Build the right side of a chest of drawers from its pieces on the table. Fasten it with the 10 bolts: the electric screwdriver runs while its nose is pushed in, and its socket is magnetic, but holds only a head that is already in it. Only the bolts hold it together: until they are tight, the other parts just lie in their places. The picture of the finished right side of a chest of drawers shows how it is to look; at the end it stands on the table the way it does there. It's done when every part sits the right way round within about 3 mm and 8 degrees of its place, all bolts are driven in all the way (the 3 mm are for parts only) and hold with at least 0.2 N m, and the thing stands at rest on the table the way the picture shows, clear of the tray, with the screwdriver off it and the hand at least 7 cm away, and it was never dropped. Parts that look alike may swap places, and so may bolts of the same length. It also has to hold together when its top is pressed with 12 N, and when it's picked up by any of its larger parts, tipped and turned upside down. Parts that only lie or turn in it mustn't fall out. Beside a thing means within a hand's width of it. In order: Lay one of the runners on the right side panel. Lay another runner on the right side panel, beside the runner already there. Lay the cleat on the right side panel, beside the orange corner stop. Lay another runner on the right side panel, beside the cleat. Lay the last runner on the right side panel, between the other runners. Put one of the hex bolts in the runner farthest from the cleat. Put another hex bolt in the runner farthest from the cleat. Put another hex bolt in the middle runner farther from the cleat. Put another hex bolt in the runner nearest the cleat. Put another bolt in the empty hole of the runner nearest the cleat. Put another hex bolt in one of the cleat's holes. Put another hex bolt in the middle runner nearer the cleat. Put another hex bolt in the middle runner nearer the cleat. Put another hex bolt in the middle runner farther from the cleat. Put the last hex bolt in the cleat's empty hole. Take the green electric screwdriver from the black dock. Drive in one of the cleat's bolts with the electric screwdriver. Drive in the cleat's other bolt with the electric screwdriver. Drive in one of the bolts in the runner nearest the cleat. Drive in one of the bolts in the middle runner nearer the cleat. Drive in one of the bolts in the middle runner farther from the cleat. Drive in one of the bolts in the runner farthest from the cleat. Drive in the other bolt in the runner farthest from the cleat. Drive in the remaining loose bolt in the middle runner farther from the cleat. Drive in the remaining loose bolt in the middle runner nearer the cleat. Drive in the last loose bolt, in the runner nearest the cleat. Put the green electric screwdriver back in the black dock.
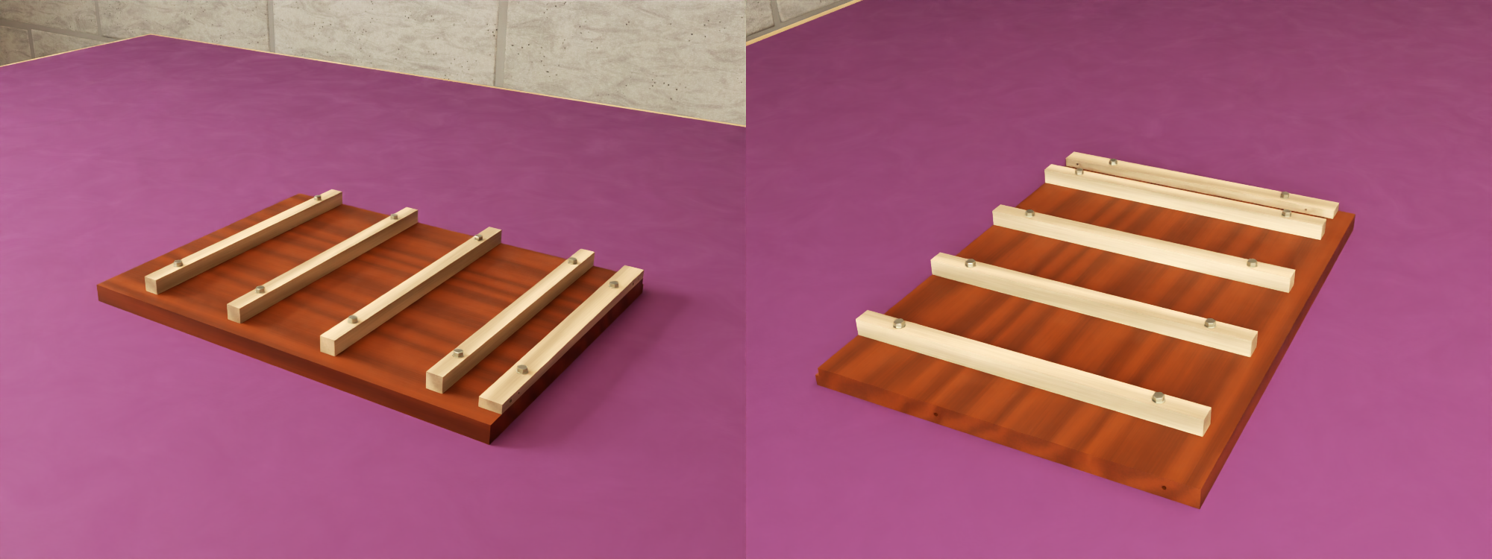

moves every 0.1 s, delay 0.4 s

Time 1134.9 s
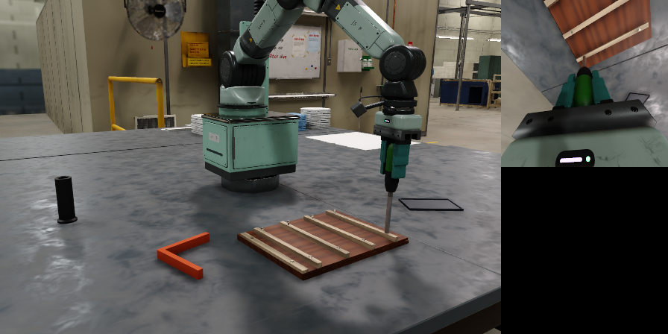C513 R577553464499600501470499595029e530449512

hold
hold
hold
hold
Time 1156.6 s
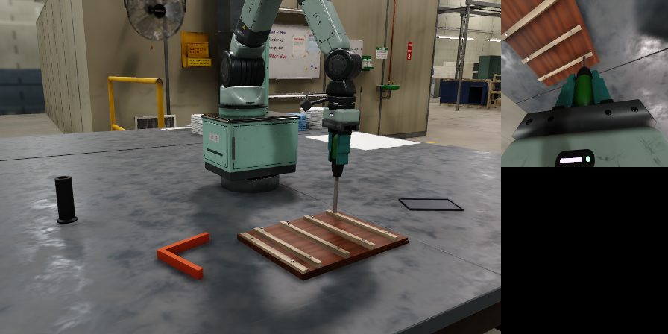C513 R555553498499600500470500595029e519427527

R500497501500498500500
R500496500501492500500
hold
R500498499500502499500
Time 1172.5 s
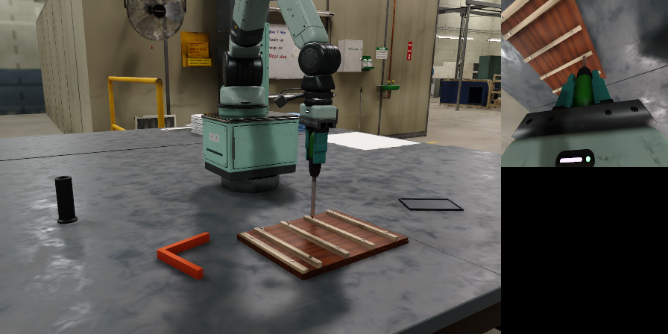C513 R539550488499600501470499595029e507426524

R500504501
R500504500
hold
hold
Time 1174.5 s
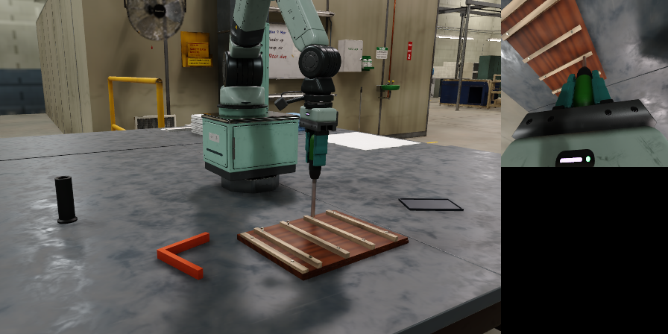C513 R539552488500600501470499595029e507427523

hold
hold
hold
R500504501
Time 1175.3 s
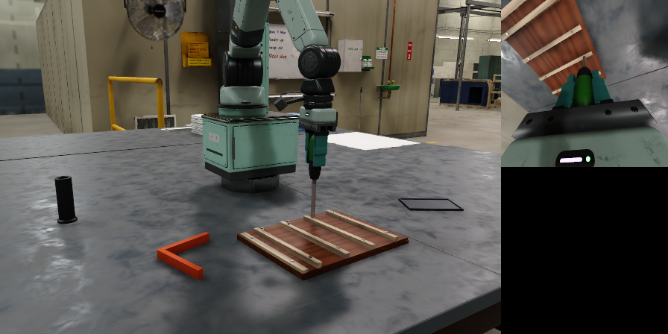C513 R539552488500600501470499595029e508427523

hold
hold
hold
R500504500
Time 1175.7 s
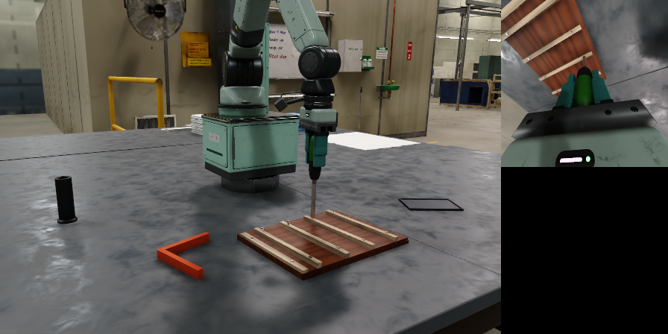C513 R539552488500600501470499595029e508427523

hold
hold
hold
hold
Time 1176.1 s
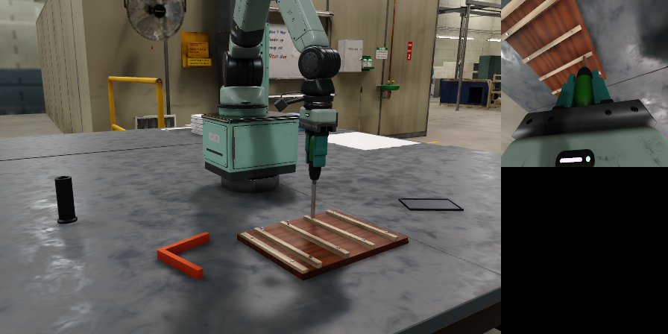C513 R539552488500600501470499595029e508427523

hold
hold
hold
hold
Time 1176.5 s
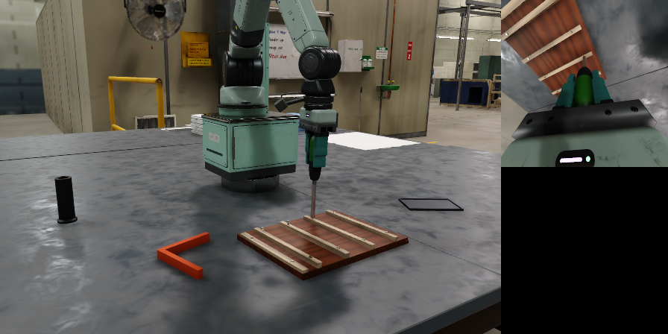C513 R539553488499600501470499595029e508428523

hold
R500504500
hold
hold
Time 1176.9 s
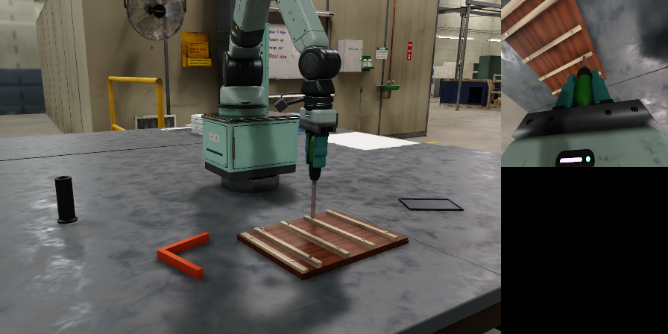C513 R539553488499600501470499595029e508428523

hold
hold
hold
hold
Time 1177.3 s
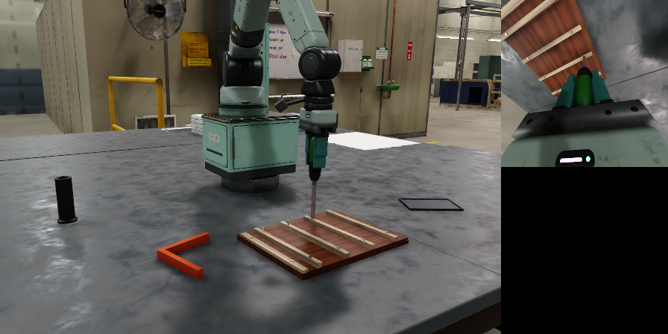C513 R539553487499600501470499595029e508428523

hold
R500503501
hold
hold
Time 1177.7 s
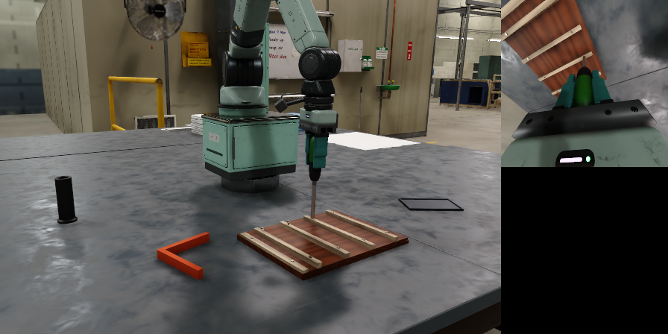C513 R539553487499600501470499595029e508428523

R500504500
hold
hold
hold
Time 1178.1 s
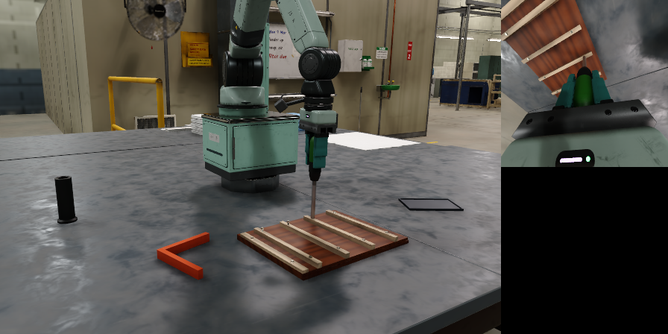C513 R539553488499600501470499595029e508428523

hold
hold
hold
hold
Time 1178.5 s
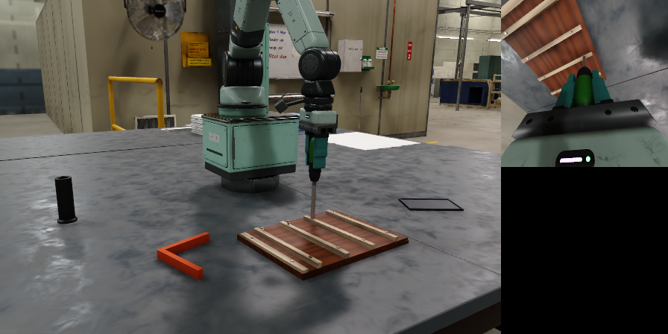C513 R539553488499600501470499595029e508428522

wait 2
R500502500
R500500500
R500498500
R500497501
R500497501499498500500
R500496500500493500500
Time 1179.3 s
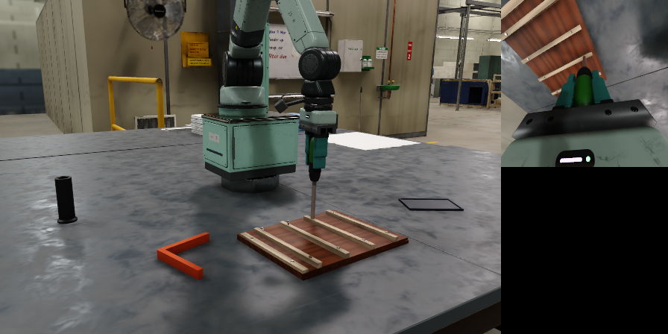C513 R539553488499600501470499595029e508428523

R500496500500493500500
R499497500500502500500
R500498500500508500500
R500498499
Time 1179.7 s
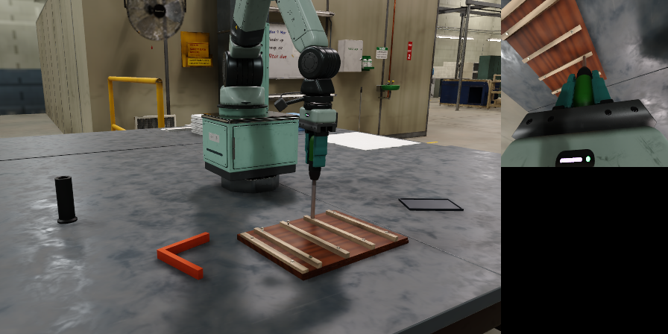C513 R539552488500600500467500595029e507427523

hold
R500498500
hold
hold
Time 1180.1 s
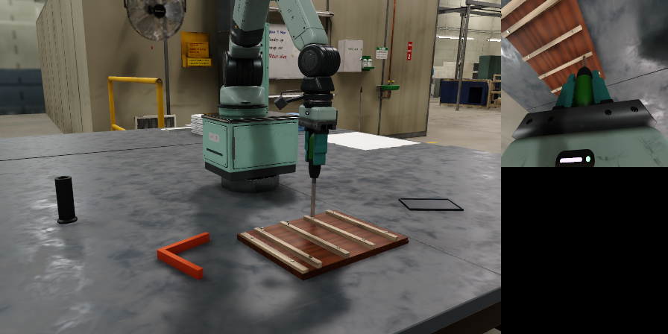C513 R539551488500600500470500595029e507427524

hold
hold
hold
hold
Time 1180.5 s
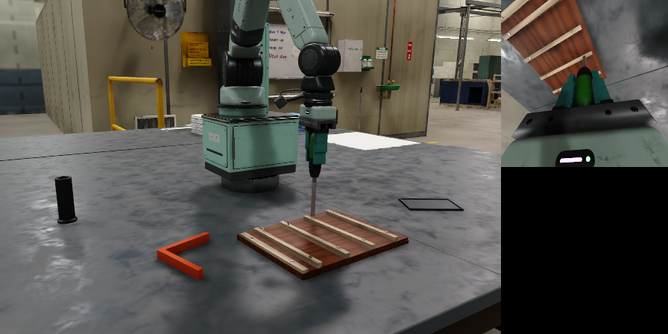C513 R539551488500600500470500595029e507426524

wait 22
R499499500
R497495498
R494491496
R485489490
R474489484
R470493482
R474499483
R480504488
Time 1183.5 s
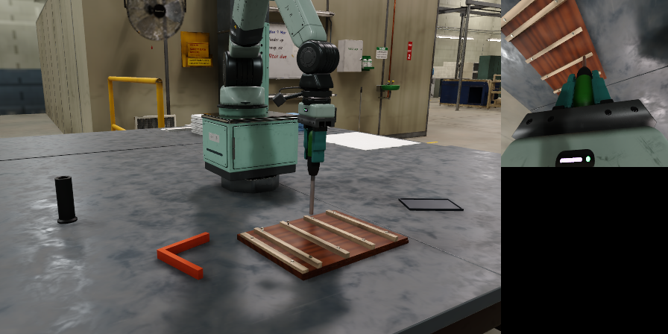C513 R537549486500600500470500595029e504425525

R488507493
R494506497
hold
R500500500
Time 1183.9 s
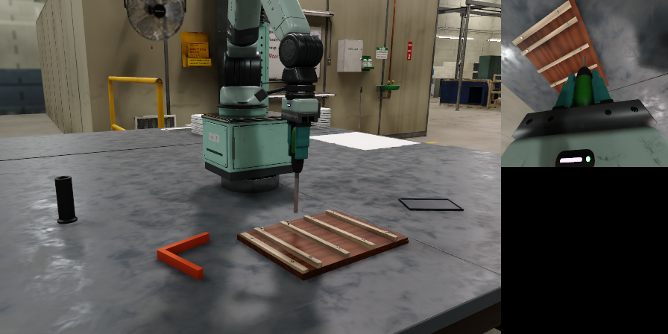C513 R525547479500600500470500595029e497426523

hold
hold
hold
hold
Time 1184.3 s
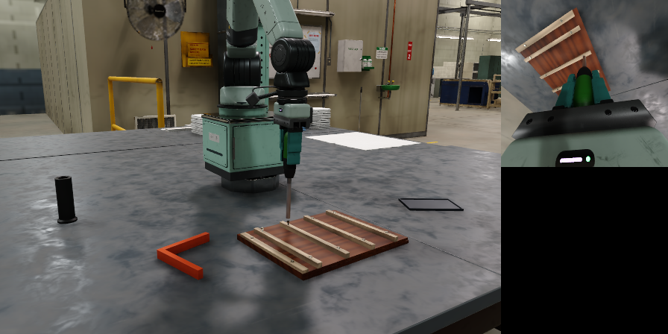C513 R523549478500600500470500595029e497427522

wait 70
R500501499
R500502498
R500502498
hold
R500500500
R500501500
hold
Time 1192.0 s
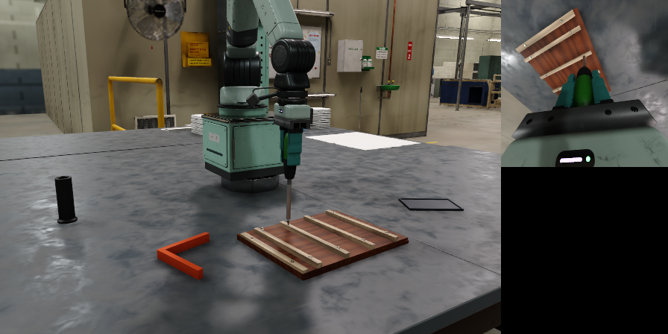C513 R523550477500600500470500595029e497428521

R500501500
R500501500
R500502500
R500502500
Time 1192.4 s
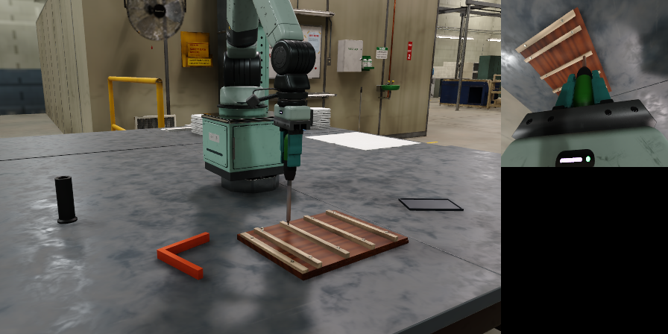C513 R523550477500600500470500595029e497428521

R499502500
R499503500
hold
R500503500
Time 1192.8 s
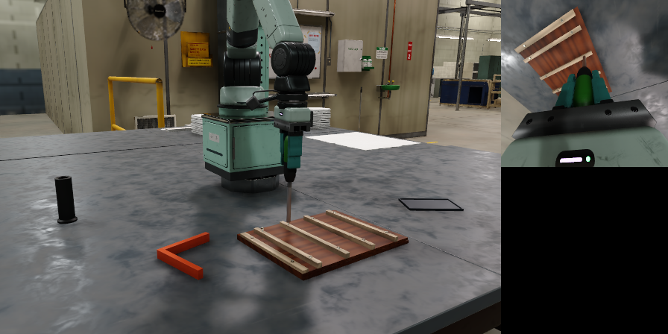C513 R523551477500600500470500595029e497428521

R500504500
hold
hold
R499504501
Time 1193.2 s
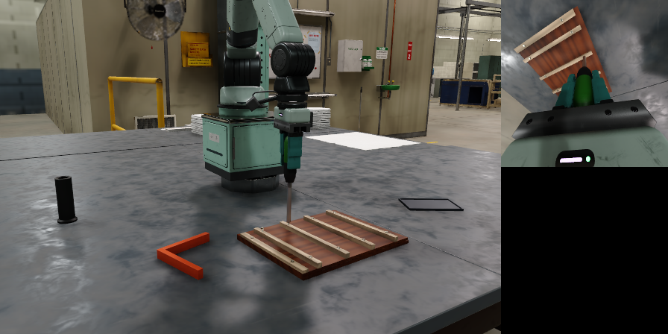C513 R523551477500600501470499595029e497428520

hold
hold
R500503500
hold
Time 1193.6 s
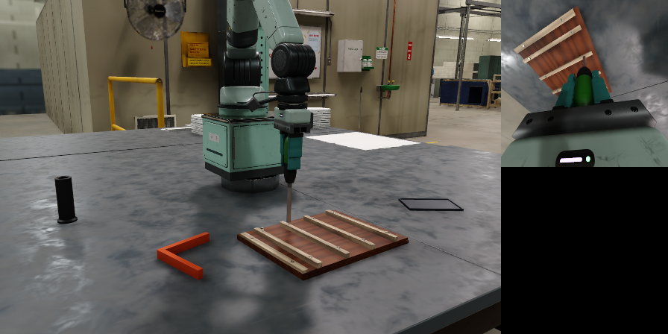C513 R523552477500600501470499595029e497429520

hold
hold
hold
hold
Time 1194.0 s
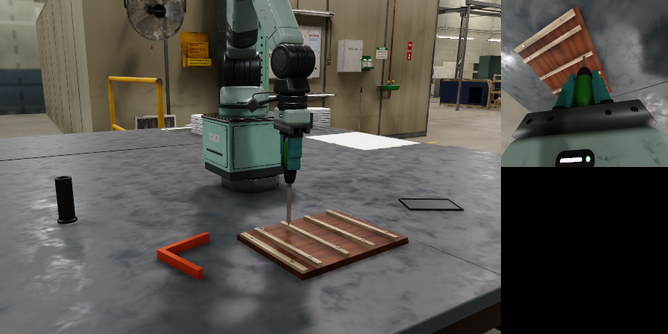C513 R523552477500600501470499595029e497429520

hold
hold
R499504500
hold
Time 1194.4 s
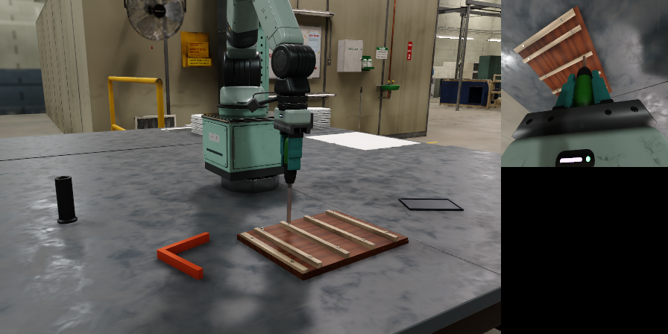C513 R523552477500600501470499595029e497429520

hold
hold
hold
hold
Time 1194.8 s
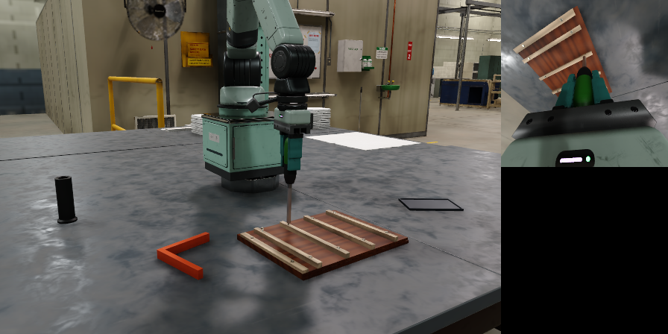C513 R523552477500600501470499595029e497429520

hold
hold
hold
R500504501
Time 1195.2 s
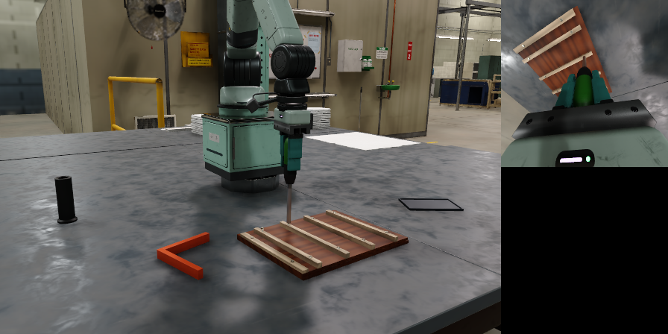C513 R523552477500600501470499595029e497429520

hold
hold
R499503500
hold
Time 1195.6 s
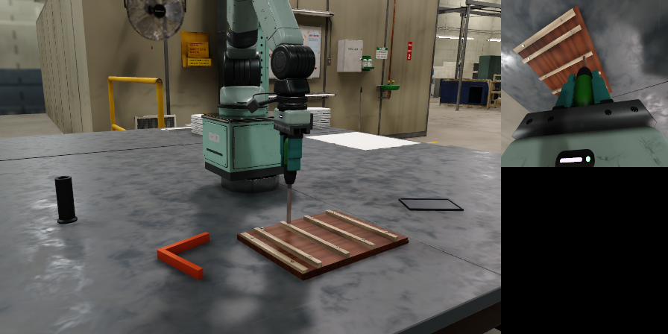C513 R523552477500600501470500595029e497429520

hold
hold
hold
hold
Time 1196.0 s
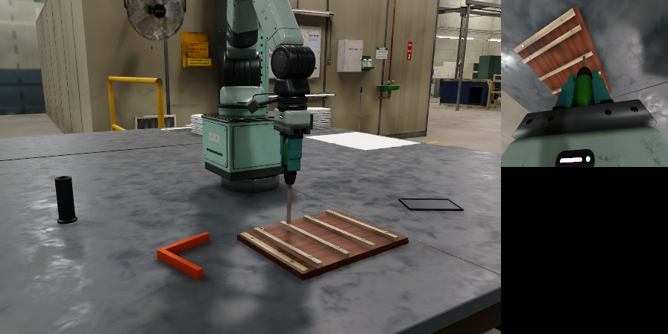C513 R523552477500600501470500595029e497429520

R500504500
hold
hold
hold
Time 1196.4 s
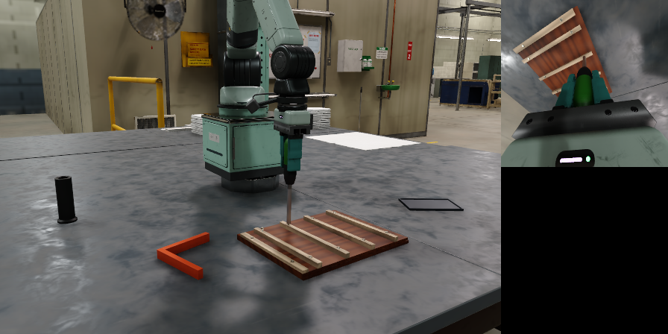C513 R523552477500600501470500595029e497429520

hold
hold
hold
hold
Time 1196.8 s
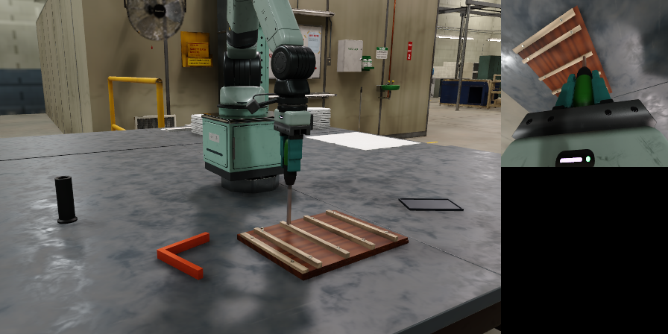C513 R523553477500600501470499595029e497429519

R499504500
hold
hold
hold
